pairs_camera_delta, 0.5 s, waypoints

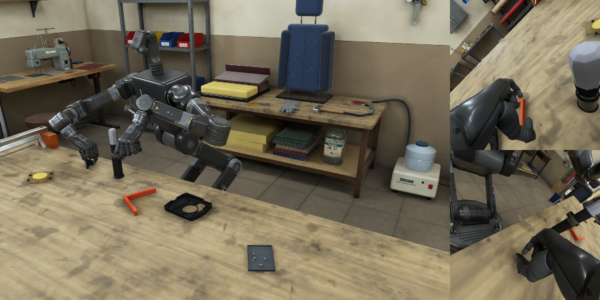R -627 52 1742, 1 92 39, 99 3 -12, 9, tips 16 29 123, 16 64 124, 7 44 70, -10 41 62, -21 40 56. L -384 31 1499, 2 92 39, 60 -32 74, 31, tips 16 -15 108, 16 -79 108, 6 -44 75, -10 -40 66, -21 -39 59. Base. Camera 734, -2 -92 -39

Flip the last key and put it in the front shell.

R: position x=+7 y=-3 z=-3 rotation rx=+0.0 ry=+0.1 rz=+0.0 grip=-9 thumb thumb_x=+1 thumb_y=+12 thumb_z=-2 index index_x=+2 index_y=-11 index_z=-3 middle middle_x=+0 middle_y=+1 middle_z=-4 ring ring_x=+0 ring_y=+1 ring_z=-4 little little_x=+0 little_y=+1 little_z=-2 | L: position x=+0 y=+0 z=+0 rotation rx=-0.1 ry=-0.5 rz=-0.2 grip=-1 thumb thumb_x=+0 thumb_y=+0 thumb_z=+0 index index_x=+0 index_y=+0 index_z=+0 middle middle_x=+0 middle_y=+0 middle_z=+0 ring ring_x=+0 ring_y=+0 ring_z=-1 little little_x=-1 little_y=+0 little_z=+0 | base forward=+0 left=-1 turn_left=+0.0
